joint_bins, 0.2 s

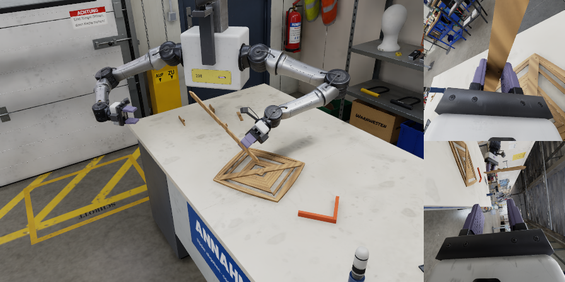R joints 41 67 -55 106 -15 57 -7, 448 -242 222, 0 100 1, 1 -1 100, 46. L joints 50 77 -71 127 10 -22 20, 501 286 181, 81 -46 -36, -56 -47 -68, 30. Torso joints 282. Base. Camera 1634 618 896, -80 -33 -51, -35 94 -6

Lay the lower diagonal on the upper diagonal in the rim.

128 128 128 128 128 128 128 125 126 105 132 128 96 112 111 4 128 128 128 128
